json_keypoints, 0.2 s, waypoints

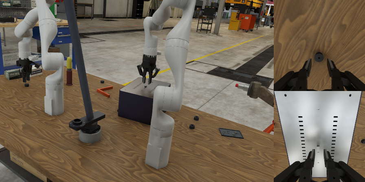R 419 -23 206, 0 0 -100, 21 -98 0, 24. L 169 769 58, 0 0 -100, -86 -51 0, 42. Camera -730 -706 627, 79 51 -35, 57 -82 10
{"right": {"points": [419.1, -23.0, 325.9, 414.5, -1.9, 205.8, 423.7, -44.6, 205.9]}, "left": {"points": [169.5, 769.3, 178.3, 142.2, 753.4, 58.4, 195.7, 785.2, 58.1]}}

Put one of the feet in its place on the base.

{"right": {"points": [421.2, -41.1, 338.9, 414.3, -10.6, 218.8, 427.7, -71.9, 218.9]}}
